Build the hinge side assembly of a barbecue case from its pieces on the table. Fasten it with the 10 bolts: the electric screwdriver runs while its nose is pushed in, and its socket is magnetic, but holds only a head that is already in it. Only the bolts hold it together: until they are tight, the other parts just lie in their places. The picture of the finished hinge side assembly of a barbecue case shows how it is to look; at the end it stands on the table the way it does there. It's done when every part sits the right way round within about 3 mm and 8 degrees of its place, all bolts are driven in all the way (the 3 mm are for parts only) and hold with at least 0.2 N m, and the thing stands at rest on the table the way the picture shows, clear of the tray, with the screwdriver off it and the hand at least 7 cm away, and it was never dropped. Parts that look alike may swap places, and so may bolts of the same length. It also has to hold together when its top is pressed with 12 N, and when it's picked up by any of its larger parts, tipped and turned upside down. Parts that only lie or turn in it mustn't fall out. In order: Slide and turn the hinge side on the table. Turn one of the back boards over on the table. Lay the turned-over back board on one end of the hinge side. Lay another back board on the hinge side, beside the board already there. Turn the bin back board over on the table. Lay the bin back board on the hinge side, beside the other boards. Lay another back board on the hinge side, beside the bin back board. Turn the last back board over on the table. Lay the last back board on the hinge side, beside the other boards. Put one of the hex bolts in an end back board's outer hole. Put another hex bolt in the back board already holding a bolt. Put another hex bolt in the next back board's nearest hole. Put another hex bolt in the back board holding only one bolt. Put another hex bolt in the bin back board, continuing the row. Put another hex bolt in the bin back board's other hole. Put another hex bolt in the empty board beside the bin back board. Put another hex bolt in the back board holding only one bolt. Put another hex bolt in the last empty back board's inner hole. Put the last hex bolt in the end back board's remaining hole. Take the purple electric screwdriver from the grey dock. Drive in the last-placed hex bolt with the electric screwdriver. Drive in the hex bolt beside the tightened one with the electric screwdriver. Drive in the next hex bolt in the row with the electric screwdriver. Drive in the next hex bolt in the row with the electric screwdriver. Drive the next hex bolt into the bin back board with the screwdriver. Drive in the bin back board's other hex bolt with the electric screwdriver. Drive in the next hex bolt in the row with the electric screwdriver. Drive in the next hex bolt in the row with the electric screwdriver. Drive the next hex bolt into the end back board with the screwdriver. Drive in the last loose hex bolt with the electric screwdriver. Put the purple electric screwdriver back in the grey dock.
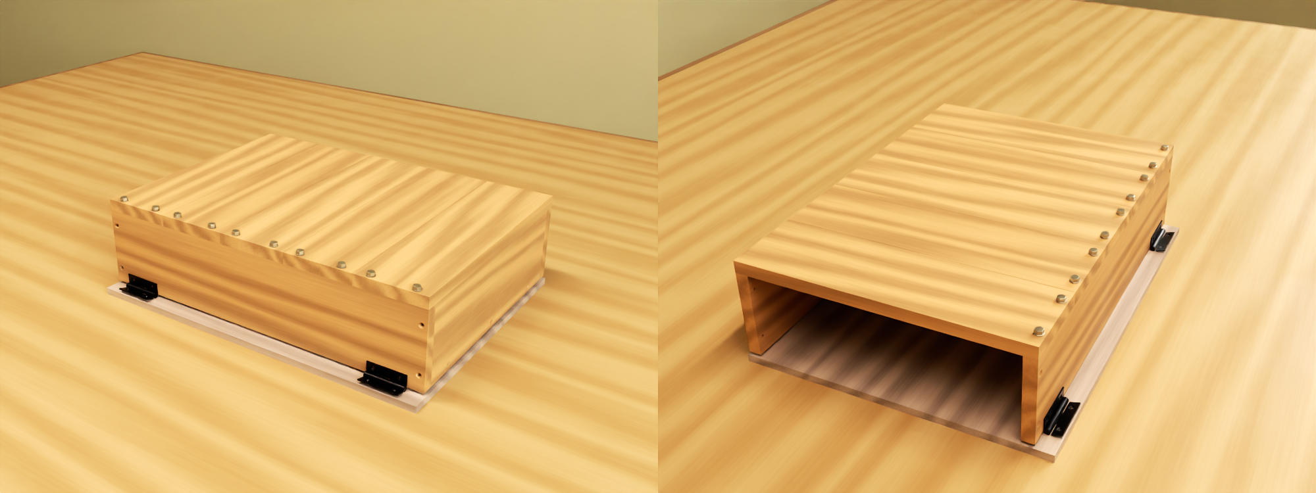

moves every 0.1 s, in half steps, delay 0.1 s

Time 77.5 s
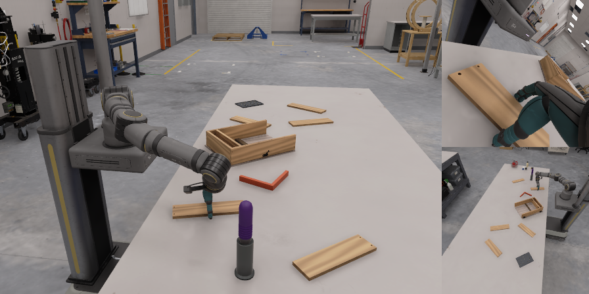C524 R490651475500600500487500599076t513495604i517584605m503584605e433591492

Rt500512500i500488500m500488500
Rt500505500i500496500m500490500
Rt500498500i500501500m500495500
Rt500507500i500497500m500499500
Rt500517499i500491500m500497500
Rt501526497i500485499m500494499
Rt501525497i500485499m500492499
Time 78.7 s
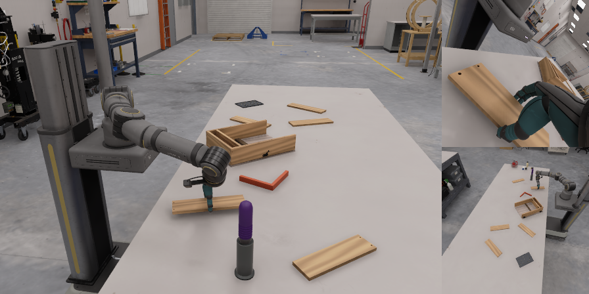C524 R490645475501600499487501599056t513506604i518574605m503575605e432589491

R500474502m500493500
Rt501520498i500487500
hold
Rt501522497i500486499
Ri500485499
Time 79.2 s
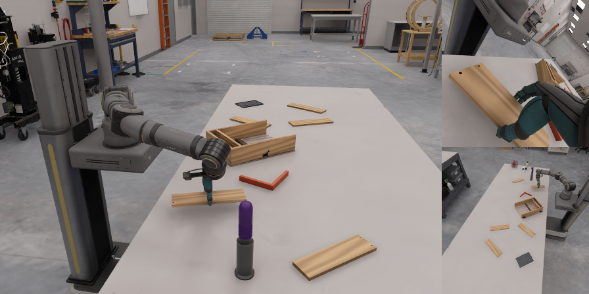C524 R490641475501600499486501599056t513506604i518574606m503575605e432586491

Rm500492499
hold
Rt501521498i499486499
Rm500493499
hold
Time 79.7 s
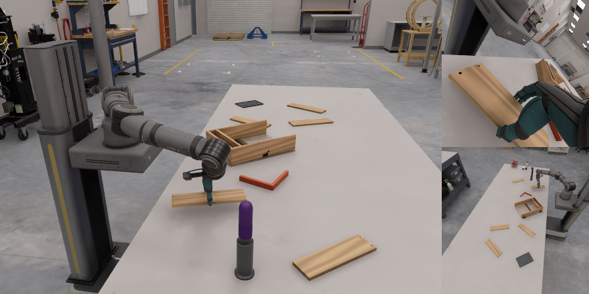C524 R490641475501600499486501599056t513506604i518574605m503575605e432586491

Rt501520498i500487499
hold
hold
Rt500520498i500488500
Rm501494499
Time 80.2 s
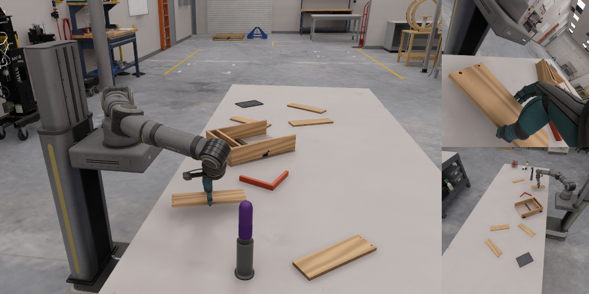C524 R490641475501600499486501599056t513505604i518574605m503574605e432586491

hold
hold
Rt501520498i499487499
Rt502521498
hold
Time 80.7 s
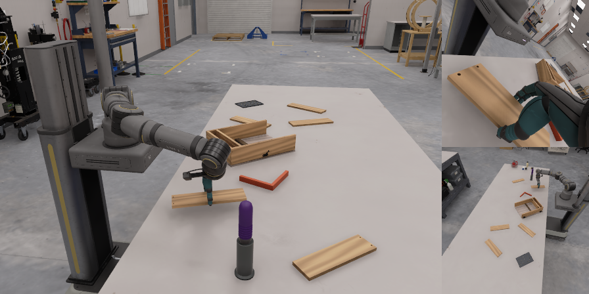C524 R490641475501600499486501599056t512506604i518574605m504575605e432586491

hold
Rt501520498i500487500
hold
hold
hold
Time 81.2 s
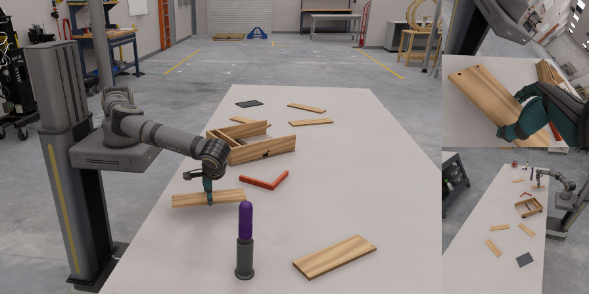C524 R490641475501600499486501599056t513506604i518574605m504575605e432586491

hold
Rt501521498
Rm499493500
Rt502521498
Ri499486500
Ri499486499
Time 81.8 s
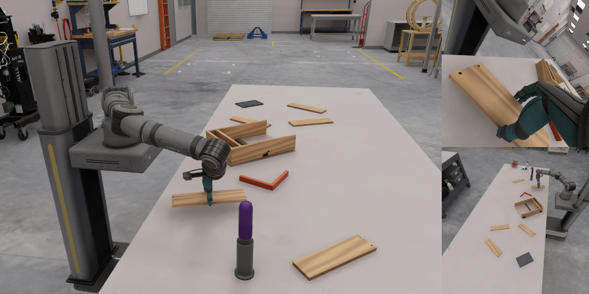C524 R490641475501600499486501599056t513506604i518575605m503575605e432586491

Ri500485499
R501496508500502500500t501522497m501492499
R504486530500510500500
R506472557500518500500
R507460581500528500500m500493499e441476482
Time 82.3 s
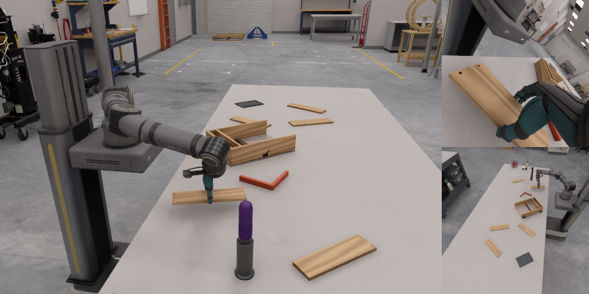C524 R491640478501600499490501599056t514506604i518574605m504575605e430585491

R510454597502534500500i499486499
R511456609502538500500t500521498i499487499
R513460615502538500500t500520498e450470493
R512472619502540500500m500494499
R514480619502540500500t500519499i500488500
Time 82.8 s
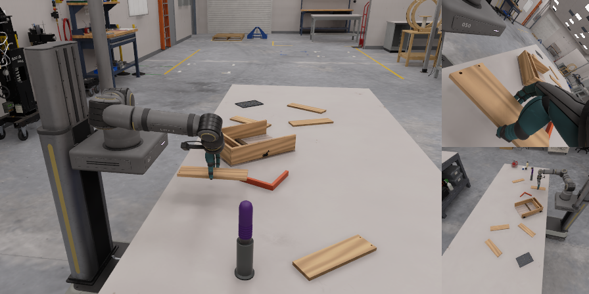C524 R493631501500600498516502599056t513506604i517574605m503575605e417578488

R514486621502540500500
R514488621502540500500e486466505
R512488621502542500500t501521497i500486499m500493499
R512488621502542500500t501524496i500484499m500492499
R512488621502542498500
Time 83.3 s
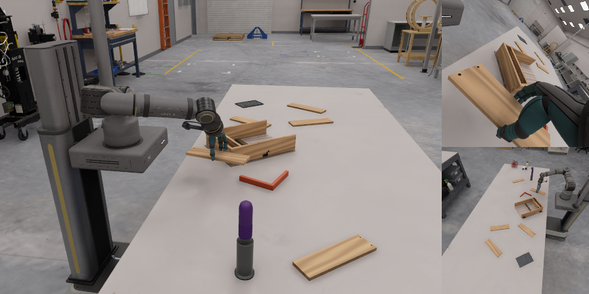C524 R497628528499600499547502588056t513506605i518574605m503575605e412570489

R512488621502540498500
R514488619502540498500t501523497i499485499
R514490619502540500500t501521498i499486500m500493500e548400569
R514490617502540500500t501520498i499487500m500494500
R513490611500536500500t501519499i500488500
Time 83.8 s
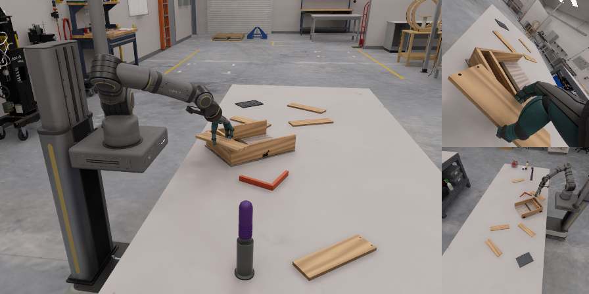C524 R500626555498600499572502569056t513506604i517574605m503575605e419551499

R511490601500532498500t501519498
R508490587500528498500t501520498i500487499
R507492571502524498500t502523497i500485499m500492499
R507492553502518498500i499484499
R504494528
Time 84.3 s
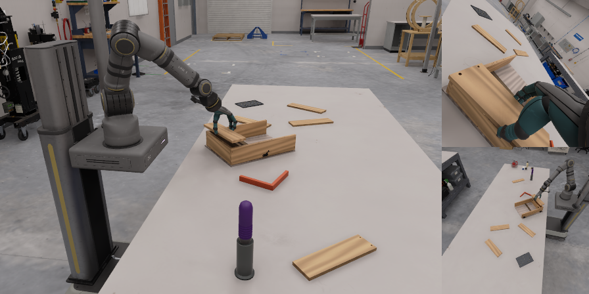C524 R502624576498600500586502551056t513506604i518574605m503575605e428531526

R503496510500504500500i499485499
Rt501522497i500485499
hold
hold
Rt501521497i500486499m501493499
Rt500521498
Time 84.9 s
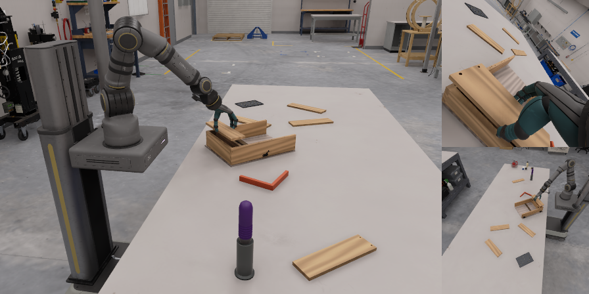C524 R503624578498600500588501548056t513506604i517574605m503575605e428529532

Rt500520498i500487499
Rm500494500
Rt501519499i499488500
Ri499489500
hold
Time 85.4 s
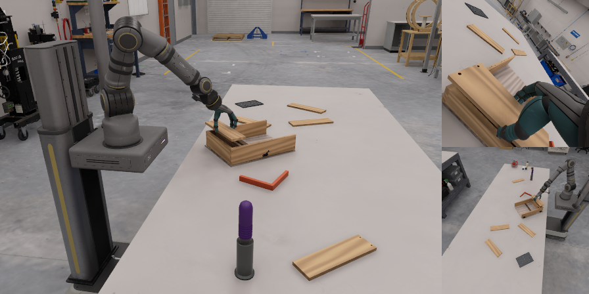C524 R503624578498600500588501548056t513506605i517574605m504575605e428529532

Rt501521497i500486499m500493499
Rt502524497i500484499m500492499
hold
R500502500
R500514498502500500500
R500528498504500500500
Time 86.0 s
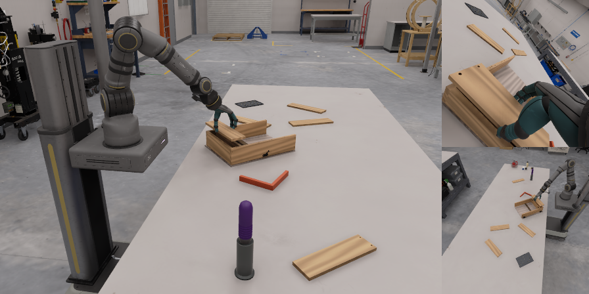C524 R503624578498600500588501548056t513506605i518574605m503575605e429529532

R500532500
R500528500
R500516500
hold
hold
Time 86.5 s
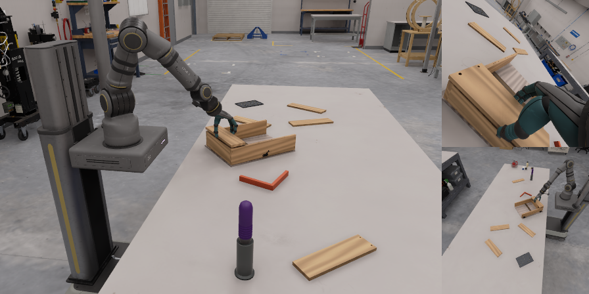C524 R503630579498600502588501548056t513506605i518574605m503575605e432529534

hold
hold
hold
R502500498
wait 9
R500500500t501521497i500486499m500493499
R500502500500502498500t501517499i500489500m500494500
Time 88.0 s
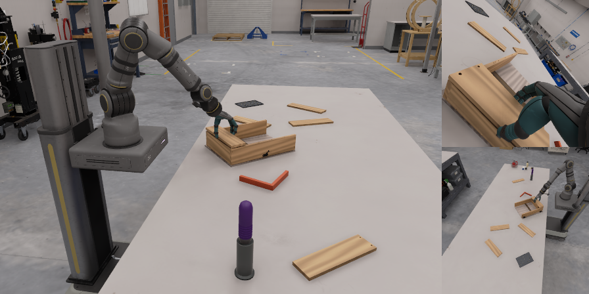C524 R503630578498600502588501548056t513506605i518574605m503575605e432529535

R500504502t501514499i500491500m500495500
R500506500t501513499i499492500m500496500
R500506500t501511499i499492500
R500504496i499493500m500496499
R500502496t500510500m501497500
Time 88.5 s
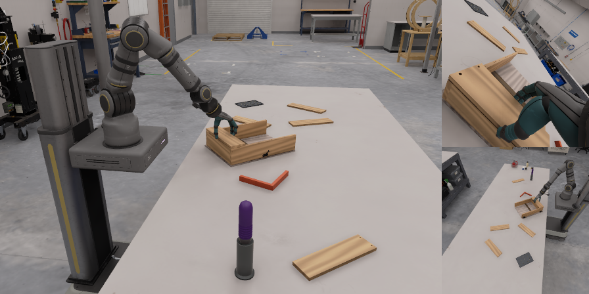C524 R503631579499600502588500548057t513505604i517574605m503575606e433529538

Ri500494500
R502500498
R504500500t500509500m500497500
R504500502
R500500504
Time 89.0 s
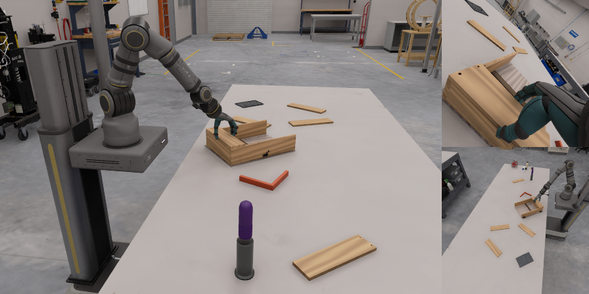C524 R503632579499600502588500548054t513507605i517573605m504574606e433529538

R496500502
R496500500t500508499m500498499
R496500496i500496500
Rt500507500i501495500m500497500
R500500496
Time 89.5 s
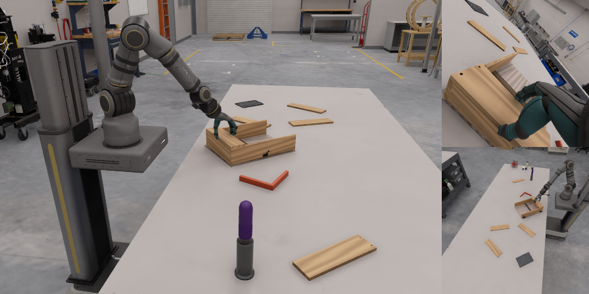C524 R502632579499600502588500548052t513509604i517573605m504573605e433529538

R502500498
R504500500t500505500i500495500m500498500
R506502502
R506502502t500507500
Rt500508500
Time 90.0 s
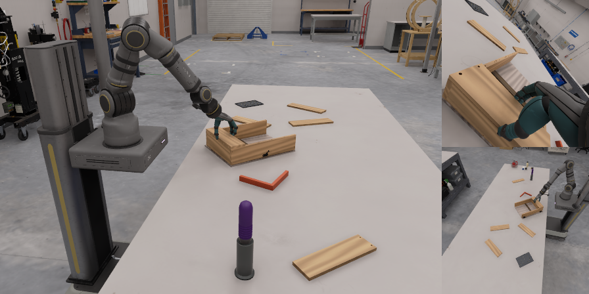C524 R503632579499600502588500548051t513508605i518571605m504572605e433529538

hold
R500500498
hold
R500500498t501509499
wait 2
Rt501507500
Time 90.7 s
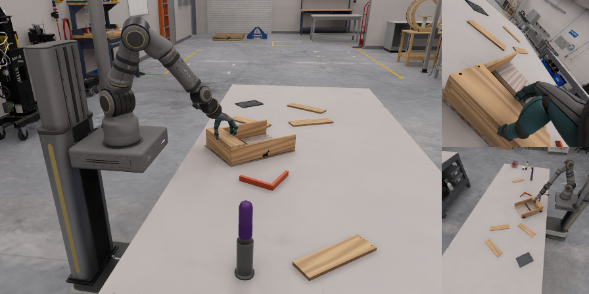C524 R503632579499600502588500548052t513508604i517572605m504572605e433529538

Rt501506500i499497500
Rt501505500i499498500
hold
hold
hold
Rt500506500
hold
hold
Rt501507500i500497500
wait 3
R500498498
R500496498
R500498498
R500502498t500507499i500496500
hold
R498502496
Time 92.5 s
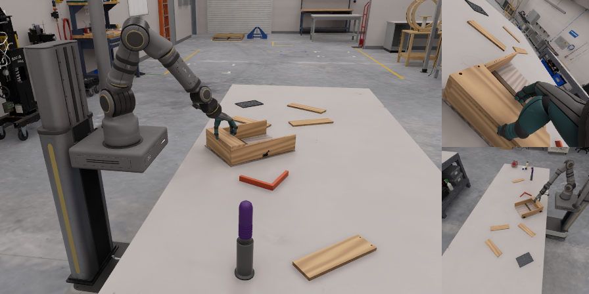C524 R503632579499600502588500548051t513508605i517572605m504573605e433529538

R500502496t500506500
R502502496t500505500i500497500
R502500500i500496500
R502500502
R500500502t499505500
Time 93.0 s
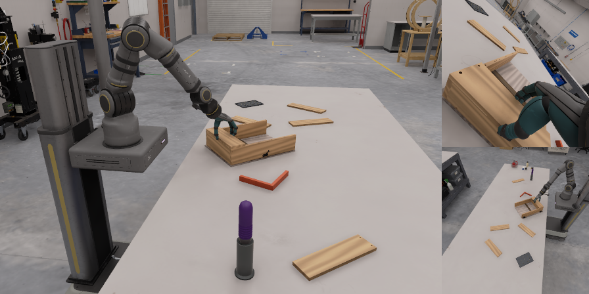C524 R503632578499600502588500548051t513509604i518572605m504573605e433529538

R498500502t500504500i500497500
R496500498m500499500
R496500496t500504500
Rt500505500i500496500m500498500
R500502496t500507500i500494500m500497500
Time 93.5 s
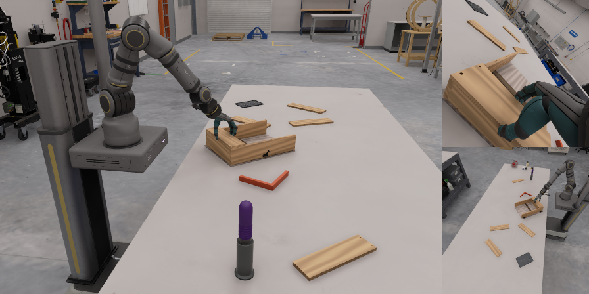C524 R502632579499600502588500548052t513509604i518573605m504574605e433529538

R502502498
R504500500
R504500500t500506500
R506500500502500500500
R506500500i500496500
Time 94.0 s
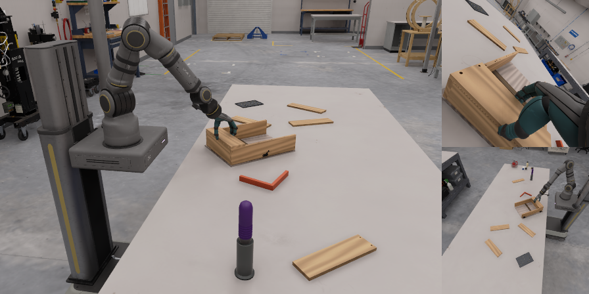C524 R503632579499600502588500548051t513509604i518572605m504573606e433529538

R504500500t500506500i500497500m500499500
R500500500
R498500498
Rt500508499
Rt500509499
Ri500496500
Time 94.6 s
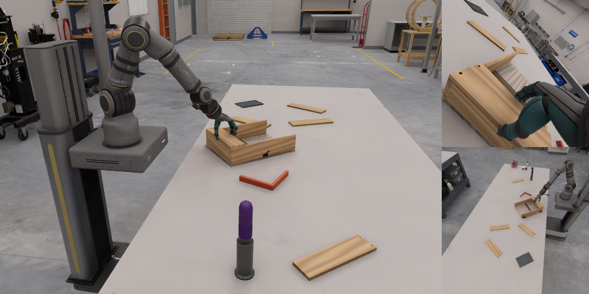C524 R503632579499600502588500548051t513509604i518572605m504573606e434529538

Rt500506500
Rt500505500i500496500
Rt500504500i500497500
Rt500504500
Ri500498500
hold
Ri500497500
Rt501506500
hold
hold
Rt500505500
hold
Rt500503500i500498500m500499500
Rt500501500i500499500m500499500
Rt500499500i500501500m500501500
Rt500498500i500502500m500502500
Rt500498500i500503500m500503500
Rt500497500i500503500m500503500
Rt500492500i500507500m500507500
Rt500491500m500507500
Rm500505500
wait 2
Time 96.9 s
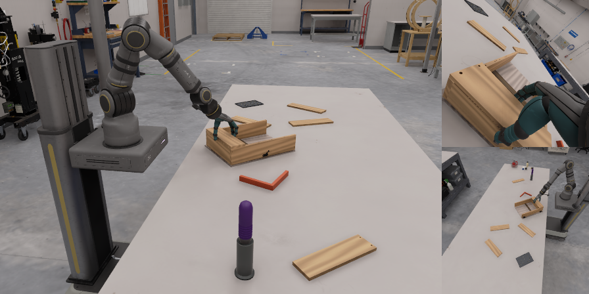C524 R503633579499600502588500548071t513498605i518581605m504582606e434529538

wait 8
R500494500t500498500i500502500m500502499
R500474502498500500500
R498454506496500498500i500502500
R493442510492500495500
R491444515488500495500
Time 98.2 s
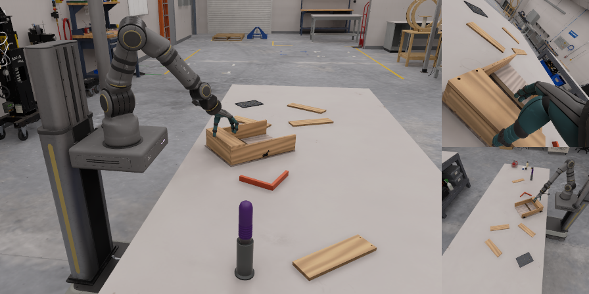C524 R503627579500600501588500547076t513495604i518584605m504584605e431528536

R489452517486500495500
R493464516488500495500
R495480510492500497500
hold
hold
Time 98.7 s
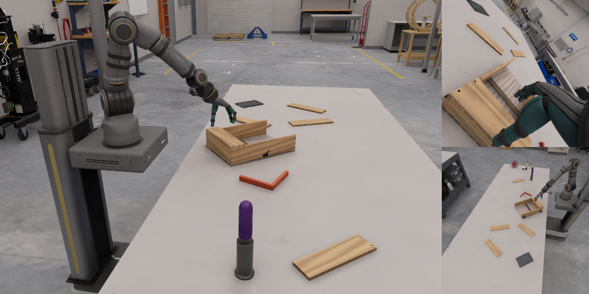C524 R501619582503600492588501547076t513495604i518584605m504584605e422524542

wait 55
Ri499500500m500498500
Rt500499500i498502500m500484498
Rt500497499i497504499m500467486
Rt500495499i496504499m501458468
Ri497503499m501469464
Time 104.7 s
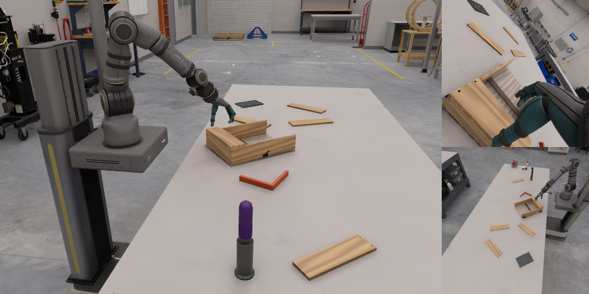C524 R501619583503600492588501547067t513493604i516587605m504560598e422524542

hold
hold
Rm501498494
Rm500500496
hold
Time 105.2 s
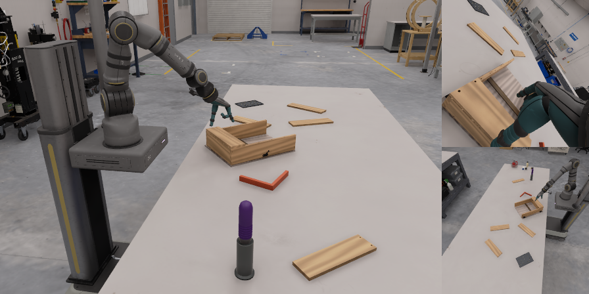C524 R501619583503600492588501547060t513490603i513589604m505536565e422524542

R504500494502496500500t500504501i499496501
R517500483506490502500t500506502i499494502m500500499
R532502466512490505500t500519504i500481504m500500497e539540400
R554504445518500505500t500501500i500499500m501500500
R563506432520514503500i500503499m500500501
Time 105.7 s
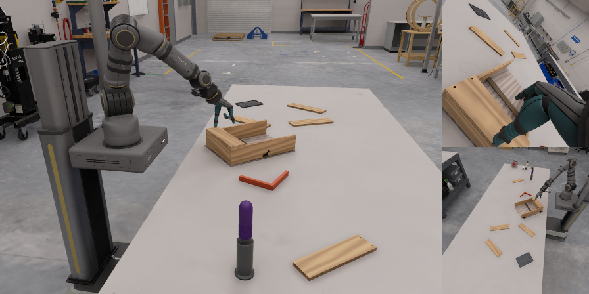C524 R504619579502600497586500552045t513500606i513578607m505537561e426527534

R563506432516528499500
R556506439514536497500
R554502447512540495500
R552502447512542495500
R552502445510542495500
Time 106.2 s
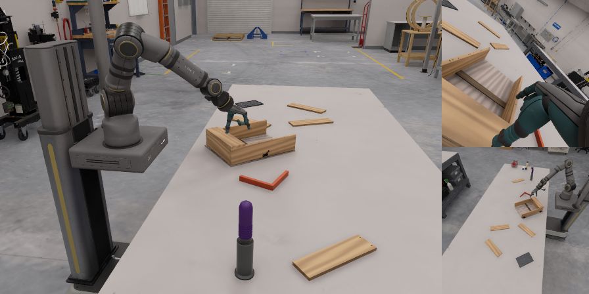C524 R518620566503600509595494530054t513494604i513585605m505537563e431533525

R550504445510542495500
R552504445512542495500
R552504445512542495500
R552504443510540497500
R552502443510540497500
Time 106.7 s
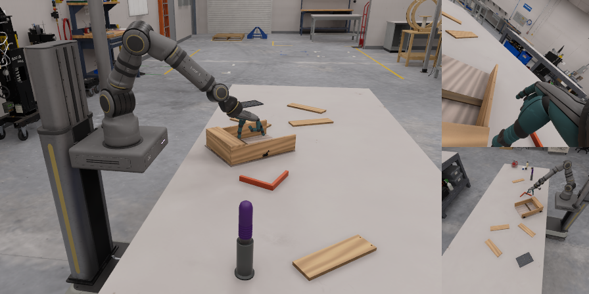C524 R530622554511598516599490497054t513494604i513585605m505537563e436532534

R552502443510540495500
R552504445510542495500
R552506447510542495500
R552504447510542495500
R550506447512540495500
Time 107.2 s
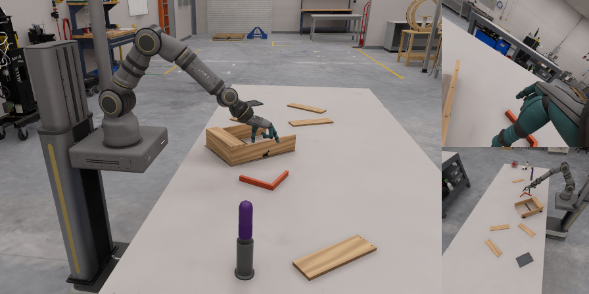C524 R542623541519596520593489465054t513494604i513585605m505537563e444534542

R550504447512540497500
R552506445512542497500
R552504447510542497500
R552504447510542495500
R550504445510540495500
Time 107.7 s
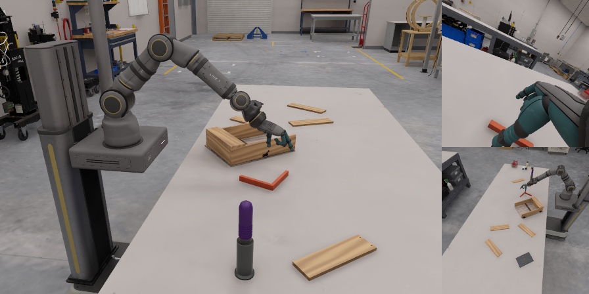C524 R554624529529593521576491436054t513494604i513585605m505537563e453541547

R550506445510540495500
R550506445510542497500
R552506447512542497500
R549506449512540495500
R545506453510536495500
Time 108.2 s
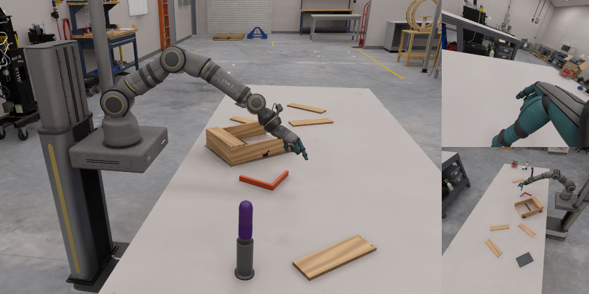C524 R566625517538590519552496415054t513494604i513585605m505537563e462552550

R539504458508532497500
R532504464506526496500
R524502471504520496500
R515502485502512498500
hold
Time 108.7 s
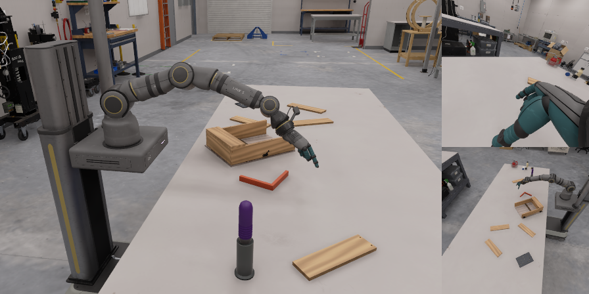C524 R574626508544588515533500405054t513494604i513585605m505537563e469565547

hold
hold
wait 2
B497500500
B489500500
B479500500
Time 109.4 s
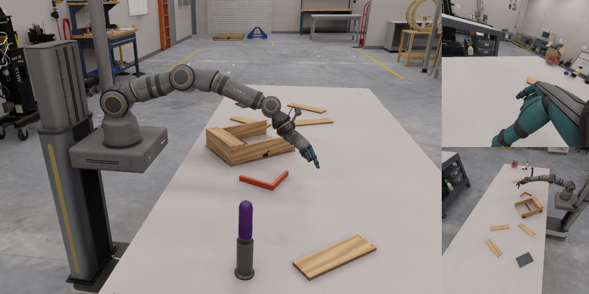C524 R574626508544588515531500405054t513494604i513585605m505537563e469567547

B477500500
B485500500
B495496500
B500487500
B501476500
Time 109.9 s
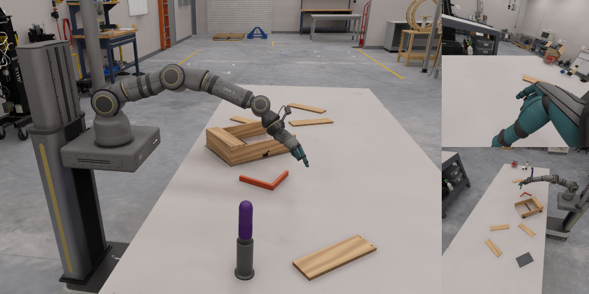C524 R566626508544588515531500405054t513494604i513585605m505537563e461567548

B500466500
R498498496 B500457500
B500449500
B500442500
B500437500
